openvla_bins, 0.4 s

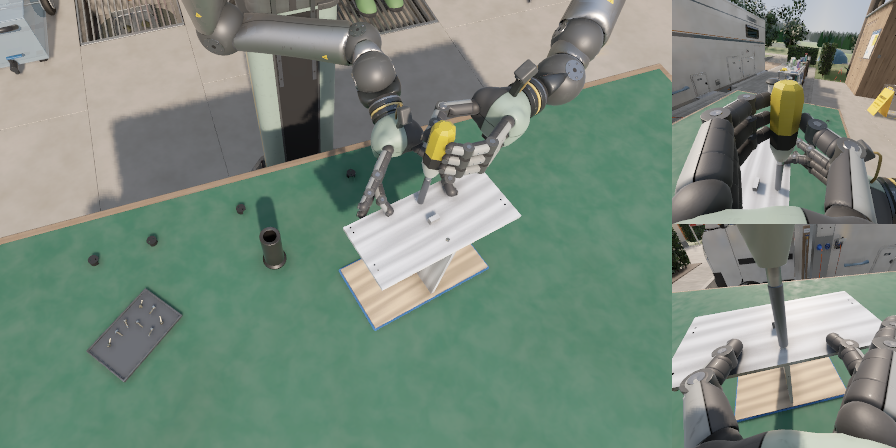R 139 -45 796, 31 94 -17, -94 29 -17, 97, tips 0 -58 145, 23 101 130, 0 56 146, -23 97 134. L 150 -111 669, -83 48 -28, -56 -73 39, 27, tips 0 24 145, 23 -21 147, 0 -21 146, -23 -21 146. Base. Camera 1634, 2 -49 -87

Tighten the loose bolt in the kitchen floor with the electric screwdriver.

128 128 128 128 128 128 197 128 128 128 128 128 128 128 128 128 128 128 128 128 128 128 128 128 128 24 128 128 128 128 128 128 128 128 128 128 128 128 128 128 128
